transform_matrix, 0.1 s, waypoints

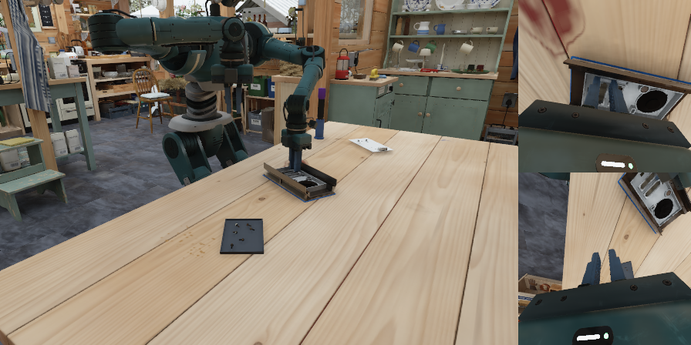R 331 -290 251, 0 0 -100, 87 50 0, 16. L 429 -92 36, 0 0 -100, 89 -46 0, 17. Base. Camera 935 -1063 436, -52 77 -36, 83 56 0
right matrix: -0.499 0.867 0.002 0.331 0.867 0.499 -0.001 -0.290 -0.002 0.001 -1.000 0.251; gripper: 0.016
left matrix: 0.457 0.890 -0.002 0.429 0.890 -0.457 -0.004 -0.092 -0.004 0.000 -1.000 0.036; gripper: 0.017
base: 0.000 0.000 0.000

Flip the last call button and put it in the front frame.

right matrix: -0.499 0.867 -0.002 0.330 0.867 0.499 0.001 -0.290 0.002 -0.001 -1.000 0.251
left matrix: 0.456 0.890 -0.008 0.429 0.890 -0.457 -0.010 -0.092 -0.013 -0.003 -1.000 0.035; gripper: 0.000
